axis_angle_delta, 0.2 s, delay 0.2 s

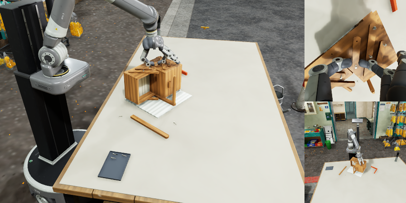R 517 301 184, 10 9 -99, 82 56 13, 16, tips 0 -21 158, 30 119 162, 0 19 160, -30 120 161. Base. Camera 1168 -934 855, -40 73 -55, 88 48 0

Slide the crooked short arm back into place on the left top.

position: 0.0 0.0 0.3; rotation: 0.48 -0.87 -0.09 0.1; gripper: 1.7; thumb: 0.0 0.0 0.0; index: 0.0 0.0 0.0; middle: 0.0 0.0 0.0; ring: 0.0 0.0 0.0
base: 0.0 0.0 0.0
